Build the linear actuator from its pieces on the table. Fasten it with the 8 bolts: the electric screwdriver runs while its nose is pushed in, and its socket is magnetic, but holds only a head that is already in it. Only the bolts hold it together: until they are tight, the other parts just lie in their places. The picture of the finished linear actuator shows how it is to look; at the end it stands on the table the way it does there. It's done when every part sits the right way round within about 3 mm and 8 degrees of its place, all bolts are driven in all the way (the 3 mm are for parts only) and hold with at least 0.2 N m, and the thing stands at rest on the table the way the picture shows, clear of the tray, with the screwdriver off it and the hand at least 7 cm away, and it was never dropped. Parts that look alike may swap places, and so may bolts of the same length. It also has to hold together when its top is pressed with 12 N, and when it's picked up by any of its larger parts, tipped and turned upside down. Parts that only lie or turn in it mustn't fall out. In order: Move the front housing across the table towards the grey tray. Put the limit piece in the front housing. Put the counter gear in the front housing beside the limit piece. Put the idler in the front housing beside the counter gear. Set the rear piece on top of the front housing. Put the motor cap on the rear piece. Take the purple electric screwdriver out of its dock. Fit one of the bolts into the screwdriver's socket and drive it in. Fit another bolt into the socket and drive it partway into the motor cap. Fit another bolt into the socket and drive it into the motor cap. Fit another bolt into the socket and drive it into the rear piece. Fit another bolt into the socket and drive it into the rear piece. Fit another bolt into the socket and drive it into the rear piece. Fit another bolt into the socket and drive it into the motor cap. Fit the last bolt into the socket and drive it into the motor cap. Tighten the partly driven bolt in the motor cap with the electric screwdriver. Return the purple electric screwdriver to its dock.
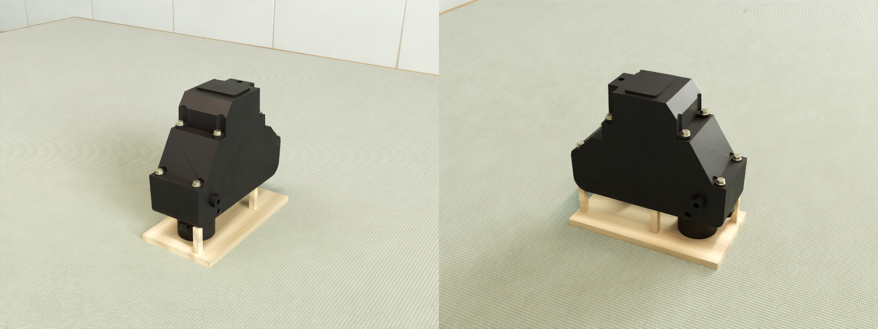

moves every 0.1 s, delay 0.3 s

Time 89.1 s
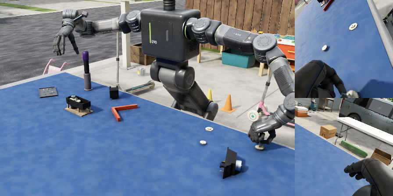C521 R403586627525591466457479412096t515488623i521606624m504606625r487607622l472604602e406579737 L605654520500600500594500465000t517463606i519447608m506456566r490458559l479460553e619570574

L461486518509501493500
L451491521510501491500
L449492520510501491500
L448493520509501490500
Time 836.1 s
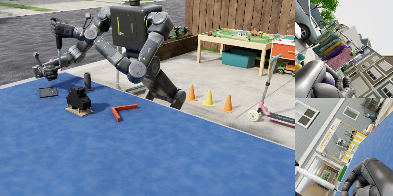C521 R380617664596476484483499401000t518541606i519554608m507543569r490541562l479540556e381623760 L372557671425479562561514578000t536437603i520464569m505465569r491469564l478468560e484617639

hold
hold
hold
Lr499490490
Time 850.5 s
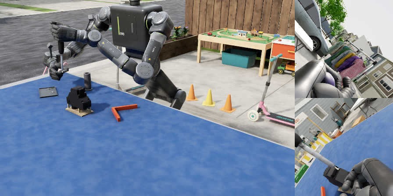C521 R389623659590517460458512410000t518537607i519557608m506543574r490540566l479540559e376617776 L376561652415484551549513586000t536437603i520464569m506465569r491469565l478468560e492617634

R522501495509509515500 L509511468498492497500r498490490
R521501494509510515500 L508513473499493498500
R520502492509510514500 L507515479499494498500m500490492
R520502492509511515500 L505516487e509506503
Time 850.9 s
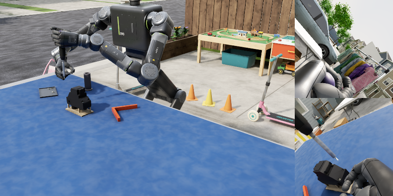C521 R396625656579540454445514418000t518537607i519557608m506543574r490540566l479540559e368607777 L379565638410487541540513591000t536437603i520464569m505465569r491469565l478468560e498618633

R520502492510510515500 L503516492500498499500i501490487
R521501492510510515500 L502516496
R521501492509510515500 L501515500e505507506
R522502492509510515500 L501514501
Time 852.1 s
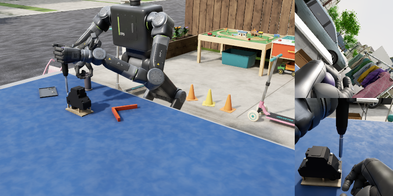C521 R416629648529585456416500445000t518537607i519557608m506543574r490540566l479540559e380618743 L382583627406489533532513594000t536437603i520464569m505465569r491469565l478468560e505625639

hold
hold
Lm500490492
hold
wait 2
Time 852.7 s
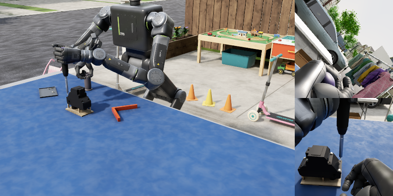C521 R417629648529585457416501446000t518537607i519557608m506543574r490540566l479540559e381618742 L382583627406489533532513594000t536437603i520464569m506465569r491469564l478468560e505625640

Lr499490490
Li502491486
Lm499490492
hold
Lr498490491
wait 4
Li501491486
hold
Lr499490490
hold
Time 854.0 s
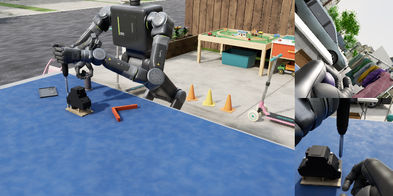C521 R417629648529585457416501446000t518537607i519557608m506543574r490540566l479540559e381618742 L382583627406489533532513594000t536437603i520464569m505465569r491469565l478468560e505625640

Lm500490492
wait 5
Lr500490490
Ll501492488
hold
hold
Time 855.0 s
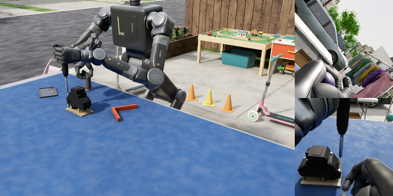C521 R417629648529585457416501446000t518537607i519557608m506543574r490540566l479540559e381618742 L382583627406489533532513594000t536437603i520464569m505465569r491469564l478468560e505625640

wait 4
Lr499489491l501491489
hold
L501500501
L501501500r498490491
L501502500m501490492
L501501500
L501501501
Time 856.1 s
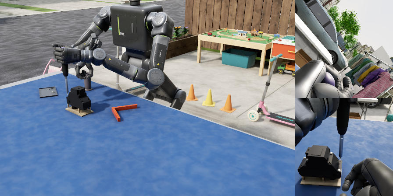C521 R417629648529585457416501446000t518537607i519557608m506543574r490540566l479540559e381618742 L382583627406489533532513594000t536437603i520464569m505465569r491469565l478468560e505625640

hold
hold
Lm500490492
Lr499490490
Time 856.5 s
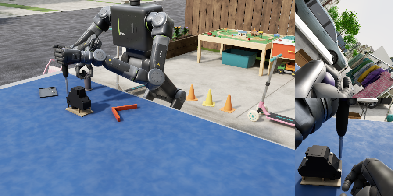C521 R417629648529585457416501446000t518537607i519557608m506543574r490540566l479540559e381618742 L382584627406489533532513594000t536437603i520464569m506465569r491469565l478468560e505626640

Lm499490492
Ll500492489
hold
hold
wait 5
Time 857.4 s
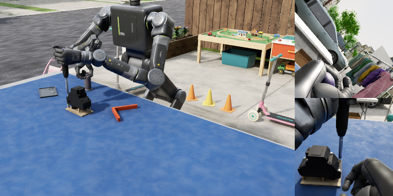C521 R417629648529585457416501446000t518537607i519557608m506543574r490540566l479540559e381618742 L382584627406489533532513594000t536437603i520464569m505465569r491469564l478468560e505626640

hold
hold
hold
hold
Ll501491489
hold
Lr500489491
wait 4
Lr499490490
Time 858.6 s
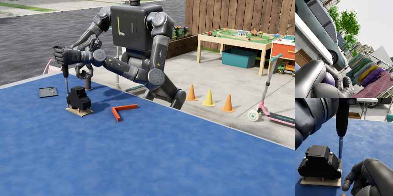C521 R417629648529585457416501446000t518537607i519557608m506543574r490540566l479540559e381618742 L382584627406489533532513594000t536437603i520464569m505465569r491469565l478468560e506626640

hold
hold
hold
Lm500491491r498490490
hold
hold
Ll500492489
hold
Lm500490492
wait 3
Lr499489491
hold
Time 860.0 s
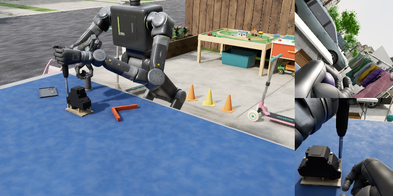C521 R417629648529585457416501446000t518537607i519557608m506543574r490540566l479540559e381618742 L382584627406489533532513594000t536437603i520464569m505465569r491469564l478468560e506626640

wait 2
Li502490487
L500499500
Ll501491490
L501499501
hold
L501500501m500490492
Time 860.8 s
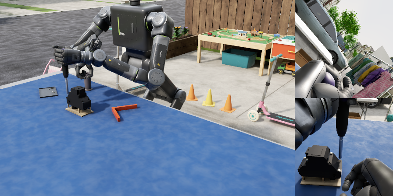C521 R417629648529585457416501446000t518537607i519557608m506543574r490540566l479540559e381618742 L382585627406489533532513594000t536437603i520464569m506465569r491469565l478468560e505626640

L501500501r500490490
L500500501
L500500501l500492489
L500500501r499490490
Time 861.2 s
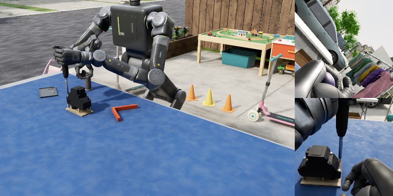C521 R417629648529585457416501446000t518537607i519557608m506543574r490540566l479540559e381618742 L382585627406489533532513594000t536437603i520464569m506465569r491469565l478468560e506626640

L500500501i501491486
hold
L501499501
L501499501
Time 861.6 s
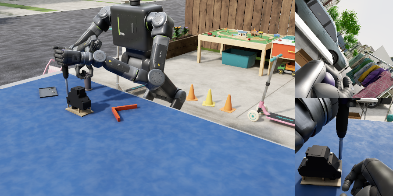C521 R417629648529585457416501446000t518537607i519557608m506543574r490540566l479540559e381618742 L382586627406489533532513594000t536437603i520464569m506465569r491469565l478468560e506627641

L501500501
hold
hold
hold
Lr498490490
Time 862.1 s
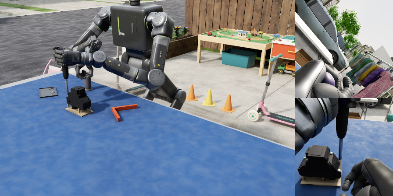C521 R417629648529585457416501446000t518537607i519557608m506543574r490540566l479540559e381618742 L382586627406489533532513594000t536437603i520464569m506465569r491469565l478468560e506627641

hold
hold
hold
Lr499490490
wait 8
Ll501492488
hold
hold
hold
L501498501499500499500
Lr500490490
hold
hold
hold
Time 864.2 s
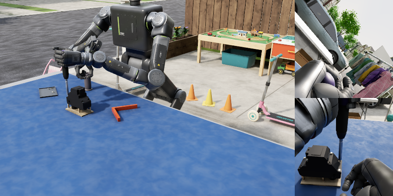C521 R417629648529585457416501446000t518537607i519557608m506543574r490540566l479540559e381618742 L382586627406489533532513594000t536437603i520464569m506465569r491469564l478468559e506627641

hold
hold
Ll500491489
Lr499490491
hold
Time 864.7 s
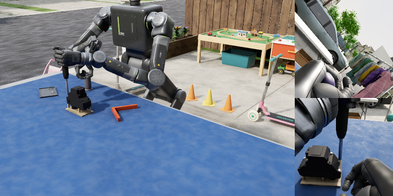C521 R417629648529585457416501446000t518537607i519557608m506543574r490540566l479540559e381618742 L382586627406489533532513594000t536437603i520464569m506465569r491469564l478468559e506627641

hold
hold
Lr498490490
hold
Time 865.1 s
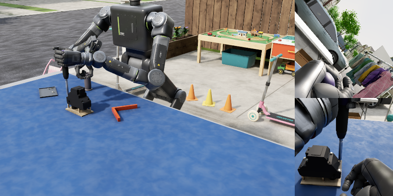C521 R417629648529585457416501446000t518537607i519557608m506543574r490540566l479540559e381618742 L382586627406489533532513594000t536437603i520464569m506465569r491469564l478468560e506627641

hold
Lm499491492
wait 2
L500500501
L500502501
L501505501
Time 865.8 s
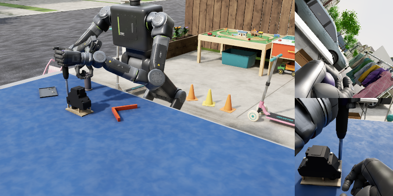C521 R417629648529585457416501446000t518537607i519557608m506543574r490540566l479540559e381618742 L382586627406489533532513594000t536437603i520464569m505465569r491469564l478468560e506627641

L501506501
L501507501m500490492r499489491
L500507500499500499500
L500506500
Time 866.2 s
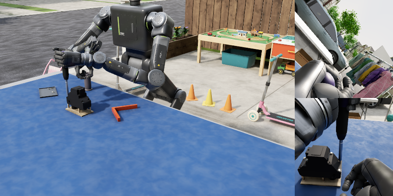C521 R417629648529585457416501446000t518537607i519557608m506543574r490540566l479540559e381618742 L382587627406489533532513594000t536437603i520464569m505465569r491469564l478468560e506627642

L500506499
L501506499r499490490
hold
Ll501491489
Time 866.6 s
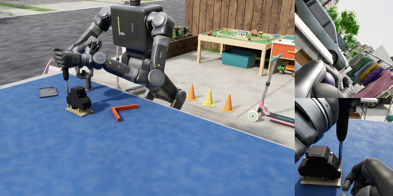C521 R417629648529585457416501446000t518537607i519557608m506543574r490540566l479540559e381618742 L382588628406490534532514594000t536437603i520464569m505465569r491469565l478468560e506628642

hold
hold
Le495512519
L501506498
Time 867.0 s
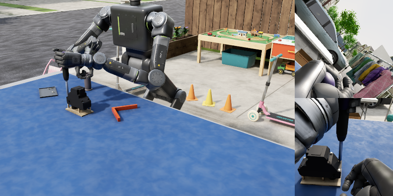C521 R417629648529585457416501446000t518537607i519557608m506543574r490540566l479540559e381618742 L382588628406490534532514594000t536437603i520464569m505465569r491469564l478468560e506628642

L501507499
hold
L501507498m500490492
hold
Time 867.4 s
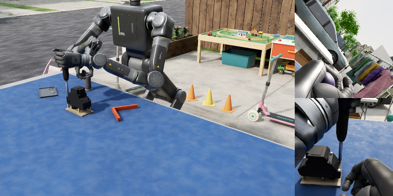C521 R417629648529585457416501446000t518537607i519557608m506543574r490540566l479540559e381618742 L382589628406490534532514594000t536437603i520464569m505465569r491469564l478468560e504631647

L500508498l500492489
hold
hold
hold
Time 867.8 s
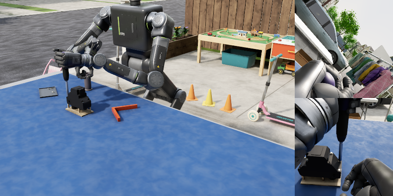C521 R417629648529585456416500446000t518537607i519557608m506543574r490540566l479540559e381618742 L382589628406490534532515594000t536437603i520464569m506465569r491469564l478468560e504631647

hold
hold
L501508498
hold
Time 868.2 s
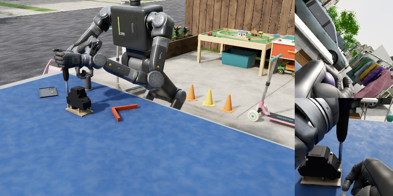C521 R417629648529585456416500446000t518537607i519557608m506543574r490540566l479540559e381618742 L382589628406490534532515594000t536437603i520464569m506465569r491469564l478468560e504631647

hold
hold
hold
L501508498
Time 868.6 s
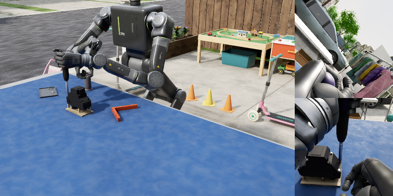C521 R417629648529585456416500446000t518537607i519557608m506543574r490540566l479540559e381618742 L382589628406490534532515594000t536437603i520464569m506465569r491469564l478468560e504631647

hold
hold
hold
L500508497
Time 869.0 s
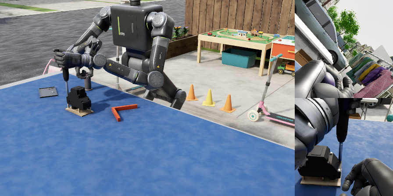C521 R417629648529585456416500446000t518537607i519557608m506543574r490540566l479540559e381618742 L382589628406490534532515594000t536437603i520464569m506465569r491469564l478468560e504631647

hold
hold
L501508498l500491490
hold
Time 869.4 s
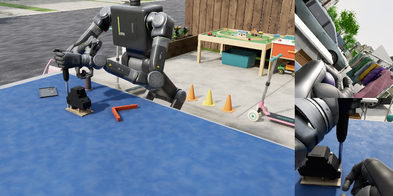C521 R417629648529585456416500446000t518537607i519557608m506543574r490540566l479540559e381618742 L382589628406490534532515594000t536437603i520464569m506465569r491469564l478468560e505631647

hold
hold
L500508498
hold
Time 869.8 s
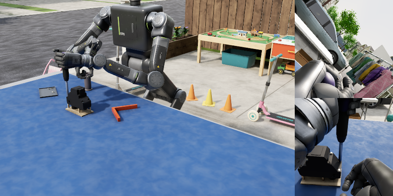C521 R417629648529585456416500446000t518537607i519557608m506543574r490540566l479540559e381618742 L382589628406490534532514594000t536437603i520464569m506465569r491469564l478468560e505631647

Ll500492489
L501508498
hold
hold
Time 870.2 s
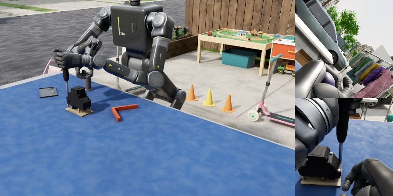C521 R417629648529585456416500446000t518537607i519557608m506543574r490540566l479540559e381618742 L382589628406490534532515594000t536437603i520464569m506465569r491469564l478468560e504631647

hold
L500509497
hold
hold
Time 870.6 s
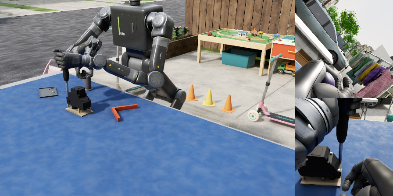C521 R417629648529585456416500446000t518537607i519557608m506543574r490540566l479540559e381618742 L382589628406490534532515594000t536437603i520464569m506465569r491469564l478468560e505631647

hold
L501508498
hold
L501509498
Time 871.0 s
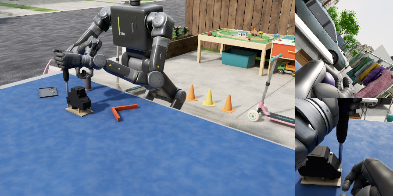C521 R417629648529585456416500446000t518537607i519557608m506543574r490540566l479540559e381618742 L382590628406490534532515594000t536437603i520464569m506465569r491469564l478468560e505631647

hold
hold
hold
hold
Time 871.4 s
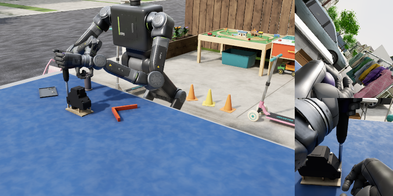C521 R417629648529585456416500446000t518537607i519557608m506543574r490540566l479540559e381618742 L382590628406490534532515594000t536437603i520464569m506465569r491469564l478468560e505631648

hold
Ll501492488
hold
hold
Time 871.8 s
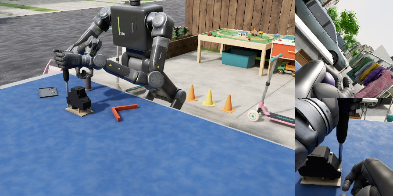C521 R417629648529585456416500446000t518537607i519557608m506543574r490540566l479540559e381618742 L382590628406490534532515594000t536437603i520464569m506465569r491469565l478468560e505631648

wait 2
L501503497
L501482497e498493490
L502462497e494486481
L502459499
L501472501e494488486
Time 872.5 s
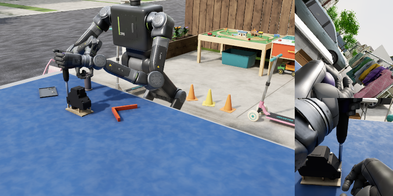C521 R417629648529585456416500446000t518537607i519557608m506543574r490540566l479540559e381618742 L382590628406490534532515594000t536437603i520464569m506465569r491469564l478468560e505631647

L501487502
hold
L501498501500500500500
hold
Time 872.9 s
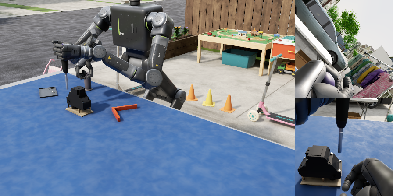C521 R416629648529585457416501446000t518537607i519557608m506543574r490540566l479540559e381618742 L382578627406490533532514594000t536437603i520464569m506465569r491469564l478468559e502626642

hold
hold
Ll500491489
hold
